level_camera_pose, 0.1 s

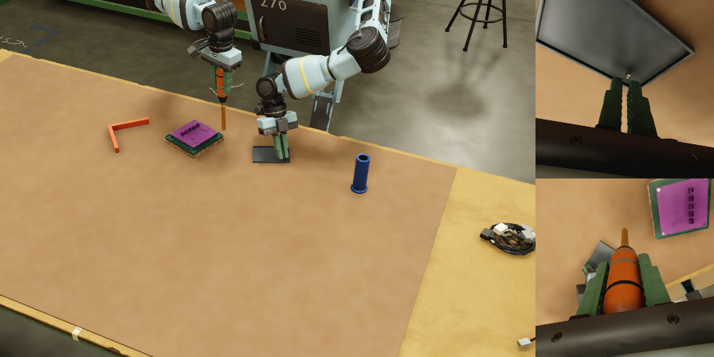R -113 908 1495, 0 100 0, -75 0 66, 31. L 62 1137 1487, 18 90 -39, 91 0 41, 8. Base. Camera 1161, 1 64 77, 100 -2 0
R472727624500600500425500566031 L515784622518590461591500541008 B500500500

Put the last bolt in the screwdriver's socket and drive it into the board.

R472727624500600500425500566000 L515786622518590461591500541009
